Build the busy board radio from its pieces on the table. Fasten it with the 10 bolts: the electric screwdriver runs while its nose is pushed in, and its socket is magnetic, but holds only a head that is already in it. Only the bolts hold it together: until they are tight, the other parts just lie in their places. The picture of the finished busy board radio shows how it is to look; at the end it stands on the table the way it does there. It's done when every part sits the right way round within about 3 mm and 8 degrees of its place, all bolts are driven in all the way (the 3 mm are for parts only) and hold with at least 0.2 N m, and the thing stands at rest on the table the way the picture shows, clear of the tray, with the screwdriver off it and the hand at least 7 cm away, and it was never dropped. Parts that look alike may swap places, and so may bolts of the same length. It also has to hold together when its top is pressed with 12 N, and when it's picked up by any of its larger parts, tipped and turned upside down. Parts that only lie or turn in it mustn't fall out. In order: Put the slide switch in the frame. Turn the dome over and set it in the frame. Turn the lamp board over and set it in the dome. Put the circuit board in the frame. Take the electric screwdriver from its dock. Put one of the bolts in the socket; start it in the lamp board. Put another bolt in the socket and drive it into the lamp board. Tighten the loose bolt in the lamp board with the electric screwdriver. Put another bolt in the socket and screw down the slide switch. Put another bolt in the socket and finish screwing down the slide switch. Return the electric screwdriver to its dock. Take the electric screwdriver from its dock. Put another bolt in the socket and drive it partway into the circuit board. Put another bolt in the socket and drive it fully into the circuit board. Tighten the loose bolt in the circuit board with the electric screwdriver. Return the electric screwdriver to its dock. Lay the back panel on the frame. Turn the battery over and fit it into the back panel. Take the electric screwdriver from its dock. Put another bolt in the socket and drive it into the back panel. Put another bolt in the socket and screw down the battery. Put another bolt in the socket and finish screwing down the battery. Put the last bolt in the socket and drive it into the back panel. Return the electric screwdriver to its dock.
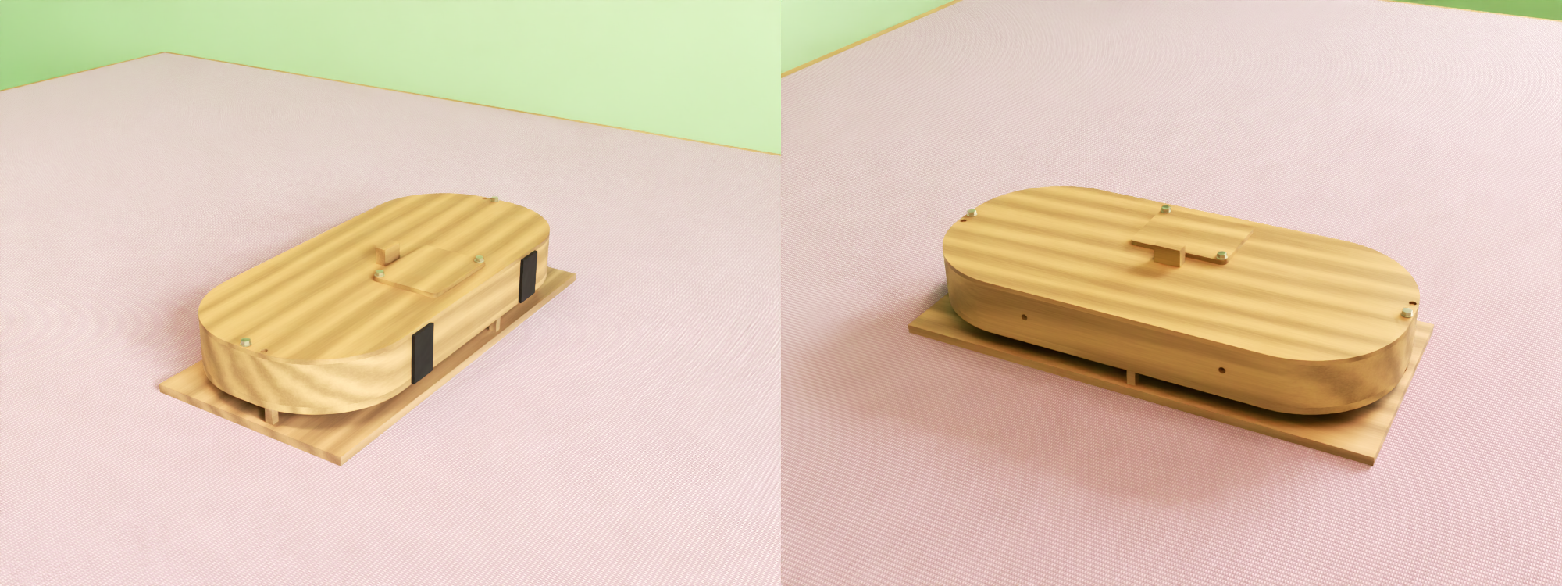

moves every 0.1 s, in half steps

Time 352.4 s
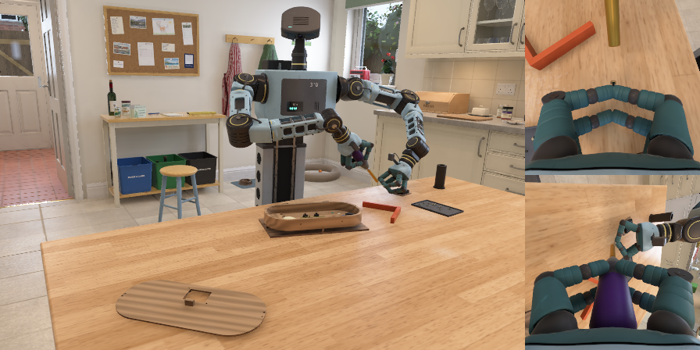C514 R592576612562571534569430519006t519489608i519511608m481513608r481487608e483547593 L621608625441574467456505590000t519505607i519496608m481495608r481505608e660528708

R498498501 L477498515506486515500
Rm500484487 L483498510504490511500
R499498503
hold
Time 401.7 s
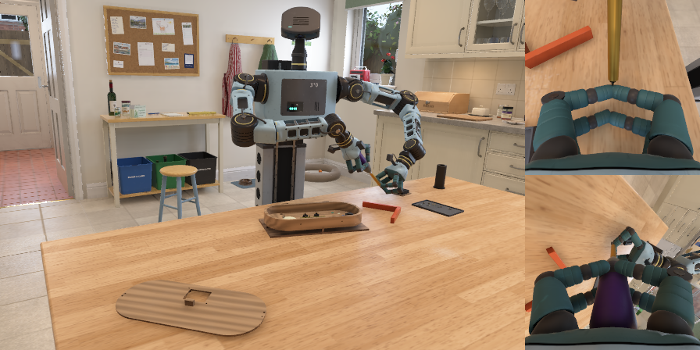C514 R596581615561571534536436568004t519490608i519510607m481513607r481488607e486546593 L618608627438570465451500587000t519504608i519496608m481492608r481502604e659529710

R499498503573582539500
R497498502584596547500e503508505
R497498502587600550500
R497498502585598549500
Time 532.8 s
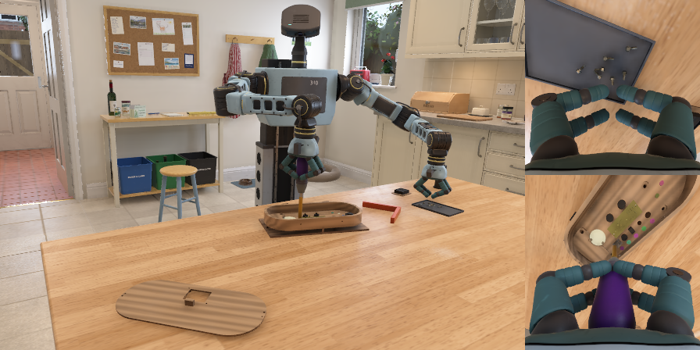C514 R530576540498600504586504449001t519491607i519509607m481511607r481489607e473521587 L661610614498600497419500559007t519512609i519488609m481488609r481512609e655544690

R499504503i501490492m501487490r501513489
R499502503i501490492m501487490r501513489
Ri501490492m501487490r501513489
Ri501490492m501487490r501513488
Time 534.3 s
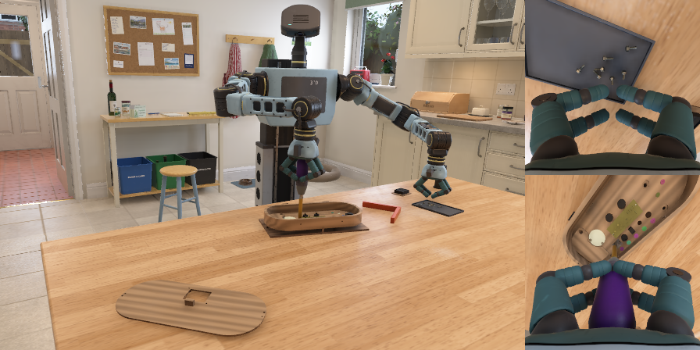C514 R531577540498600504586504449001t519491607i519509607m481511607r481489607e473522587 L661610614498600497419500559007t519512609i519488609m481488609r481512609e655543690

Ri501490492m501487490r501513488
Ri501490492m501487490r501513489
Ri501490492m501487490r501513489
Ri501490492m501487490r501513489
Ri501490492m501487490r501513489
Ri501490492m501487490r501513489
Ri501490492m501487490r501513489
R497498502i501490492m501487490r501513489
R498496501i501490492m501487490r501513489
R497496499i501490492m501487490r501513489
Ri501490492m501487490r501513489
Ri501490492m501487490r501513489
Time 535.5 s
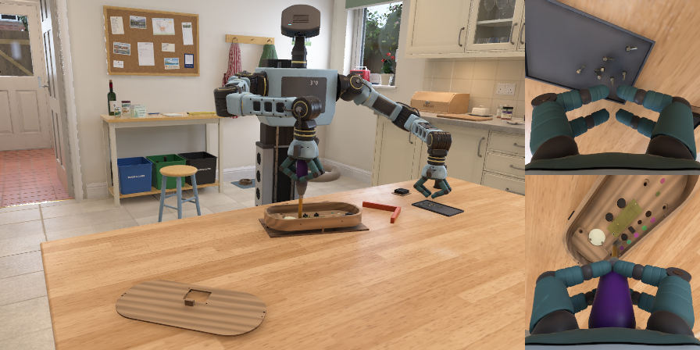C514 R530577539498600504586504449001t519491607i519509607m481511607r481489607e473522587 L661610613498600497419500559007t519512609i519488609m481488609r481512609e655544690

R498498501i501490492m501487490r501513489
R498500501i501490492m501487490r501513489
R498502501i501490492m501487490r501513489
Ri501490492m501487490r501513489
Ri501490492m501487490r501513489
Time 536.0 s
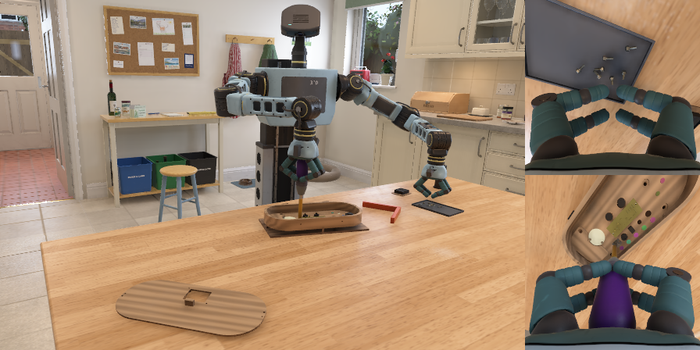C514 R530577539498600504586503449001t519491607i519509607m481511607r481489607e474522587 L661610614498600497419500559007t519512609i519488609m481488609r481512609e655544690

Ri501490492m501487490r501513489
Rt500508494i500489490m500487489
hold
hold
hold
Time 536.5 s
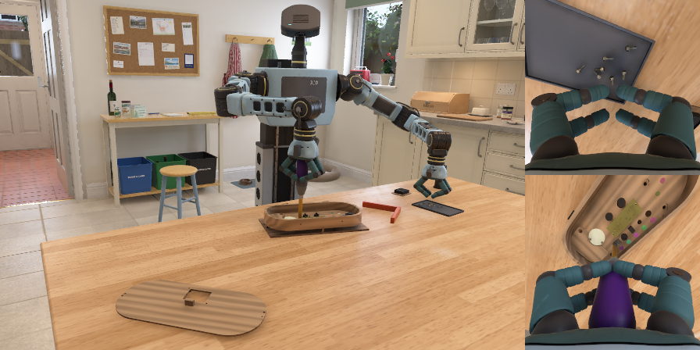C514 R530577539498600504586504449001t519491607i519509606m481511607r481489607e474522587 L661610614498600497419500559007t519512609i519488609m481488609r481512609e655544690

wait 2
R498498501
R498496501
hold
R499496503
hold
R497498504
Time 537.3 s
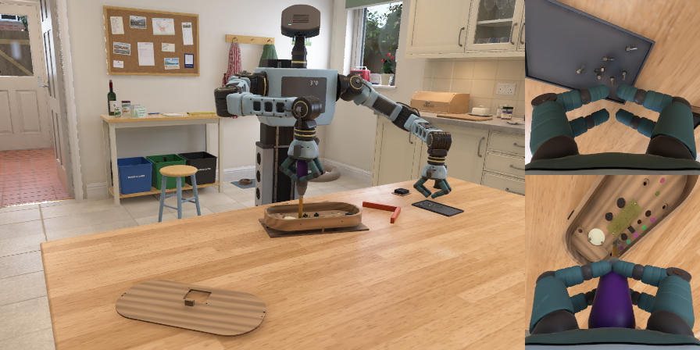C514 R531577539498600504586504449001t519491607i519509606m481511607r481489607e474522586 L661610613498600497419500559007t519512609i519488609m481488609r481512609e655544690

hold
R497500502
hold
hold
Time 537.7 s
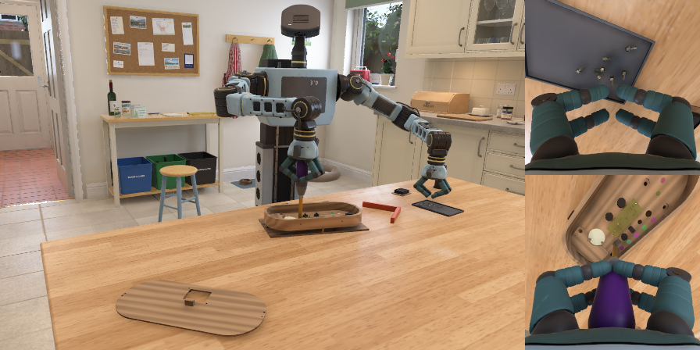C514 R530577539498600504586504449001t519491607i519509606m481511607r481489607e473522587 L661610614498600497419500559007t519512609i519488609m481488609r481512609e655544690

R499498503
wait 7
R497498504
hold
hold
R499498503
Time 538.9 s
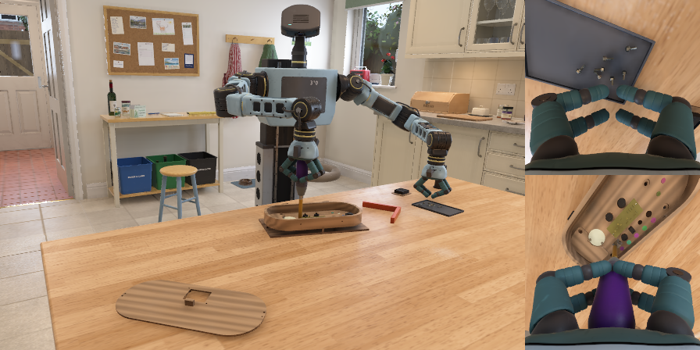C514 R530578539498600504586503449001t519491607i519509606m481511607r481489607e473522587 L661610614498600497419500559007t519512609i519488609m481488609r481512609e655544690

hold
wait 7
R499500503
hold
R497502504
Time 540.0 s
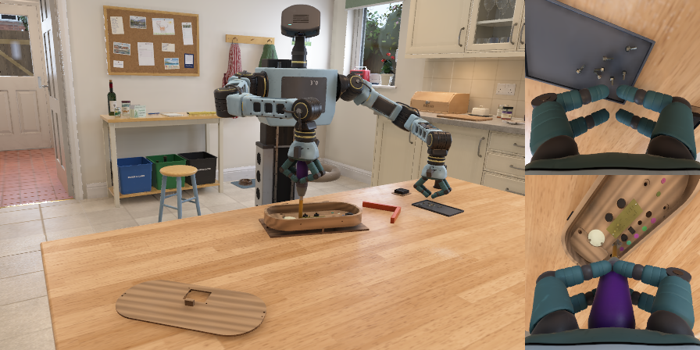C514 R531578539498600504586504449001t519491607i519509606m481511607r481489607e474522587 L661610614498600497419500559007t519512609i519488609m481488609r481512609e655544690

R496500505
R495500507
hold
hold
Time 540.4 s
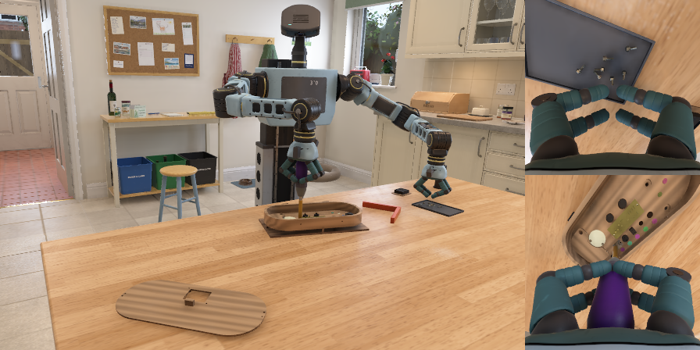C514 R530579540498600504586503449001t519491607i519509606m481510606r481489607e473523587 L661610614498600497419500559007t519512609i519488609m481488609r481512609e655543690

R499498503
R499498498
R502498495
R502498495
R502498495
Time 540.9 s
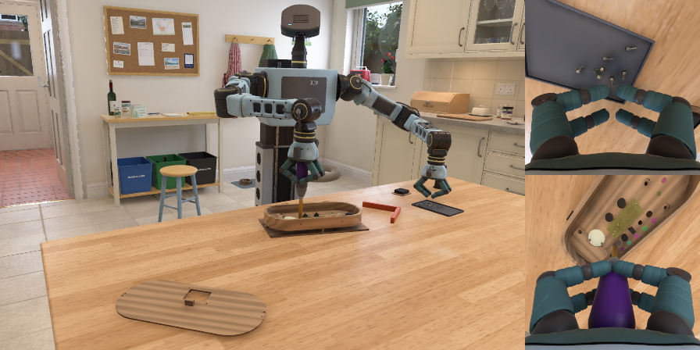C514 R531579539498600504586504449001t519491607i519509606m481511607r481489607e474522587 L661610614498600497419500559007t519512609i519488609m481488609r481512609e655544690

hold
R498498501
R496498505
R494498506
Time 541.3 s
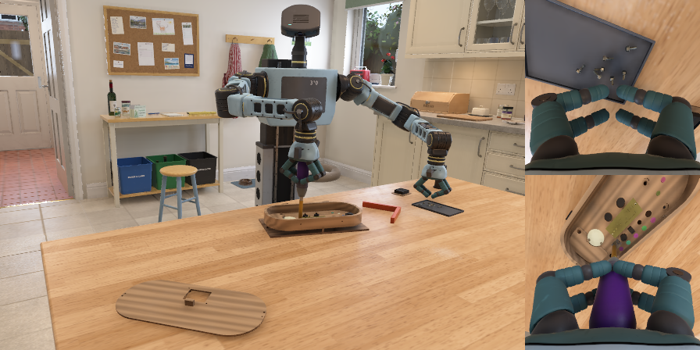C514 R531579539498600505586504449001t519491607i519509606m481511607r481489607e474522587 L661610614498600497419500559007t519512609i519488609m481488609r481512609e655544690

R492496502
hold
hold
R499498503
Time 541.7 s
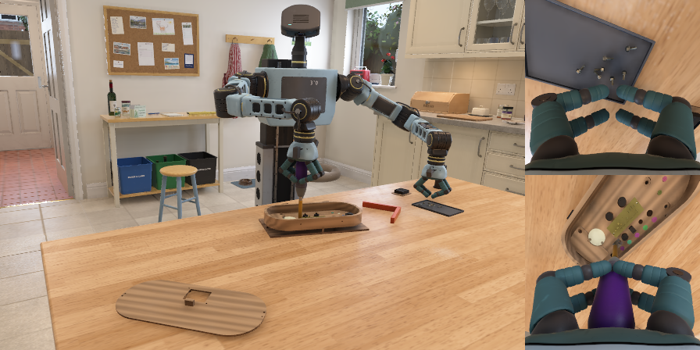C514 R530578539499600504586504449001t519491607i519509606m481511607r481489607e473522587 L661610614498600497419500559007t519512609i519488609m481488609r481512609e655544690

hold
R502500503
R505500504
hold
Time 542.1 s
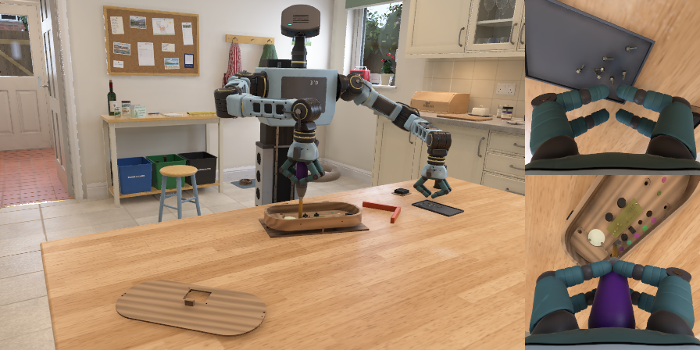C514 R530579539498600504586503449001t519491607i519509606m481511607r481489607e474523587 L661610614498600497419500559007t519512609i519488609m481488609r481512609e655543690

hold
hold
R496500500
hold
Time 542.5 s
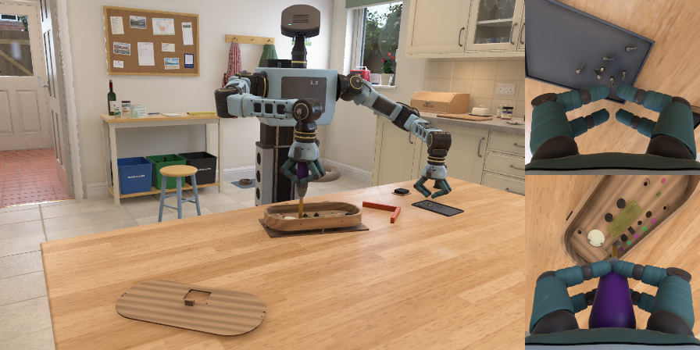C514 R531579539498600504586504449001t519491607i519509606m481511607r481489607e474523587 L661610614498600497419500559007t519512609i519488609m481488609r481512609e655544690

hold
R497502502
hold
hold
R498504501
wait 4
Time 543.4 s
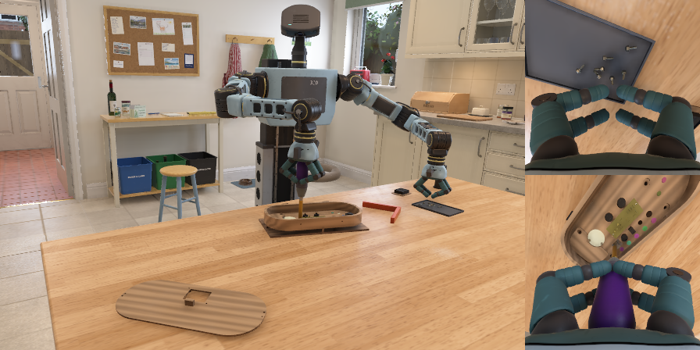C514 R531579539498600504586504449001t519491607i519509606m481511607r481489607e474523587 L661610614498600497419500559007t519512609i519488609m481488609r481512609e655544690

hold
hold
R498504501
hold
R498506501
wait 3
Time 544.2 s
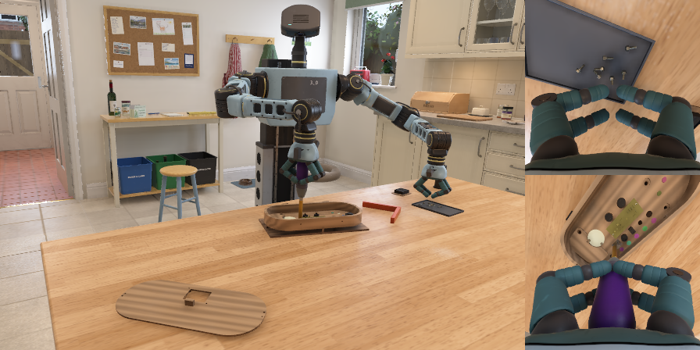C514 R531579539498600504586504449001t519491607i519509606m481511607r481489606e474523587 L661610614498600497419500559007t519512609i519488609m481488609r481512609e655544690

R498506501
hold
hold
hold
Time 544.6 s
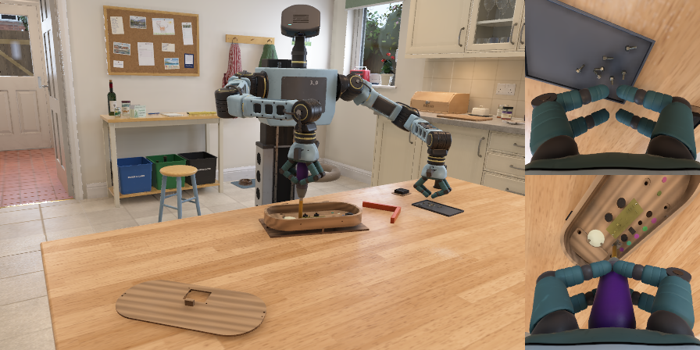C514 R531579539498600504586504449001t519491607i519509606m481511607r481489606e474523587 L661610614498600497419500559007t519512609i519488609m481488609r481512609e655544690

hold
R497506502
hold
hold
